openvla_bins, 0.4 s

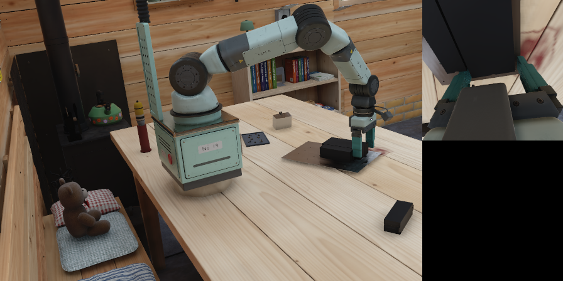R 523 28 1526, 11 94 33, 67 -31 67, 88. Camera 622, -11 -94 -33

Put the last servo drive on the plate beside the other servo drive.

124 98 118 128 128 128 239
